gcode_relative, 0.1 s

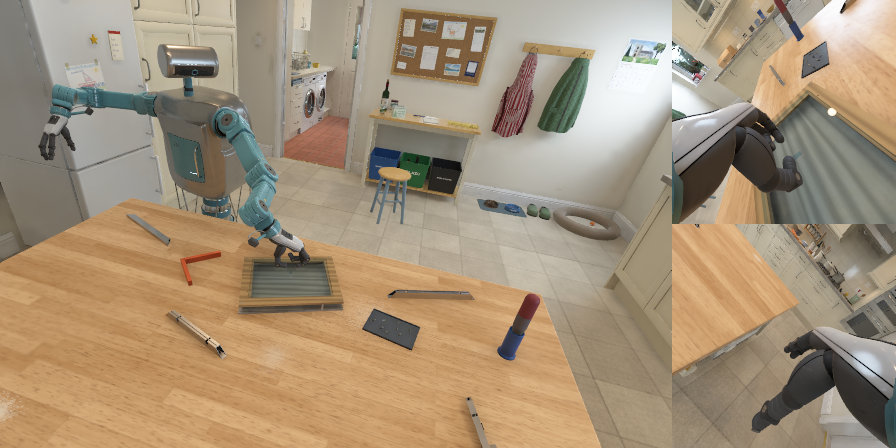R 498 -272 983, 0 -1 -100, 91 42 0, 96, tips 15 -12 123, 21 106 124, 4 106 125. L 382 755 832, -4 4 -100, 62 -79 -5, 15, tips 17 -26 107, 17 -67 108, 7 -44 74. Base. Camera 1119 1269 1501, -78 -40 -48, -50 86 10

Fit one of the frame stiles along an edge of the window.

T2 G91 G1 X0.2 Y-0.1 Z1.6 A0.0 B0.0 C0.0 S13.4
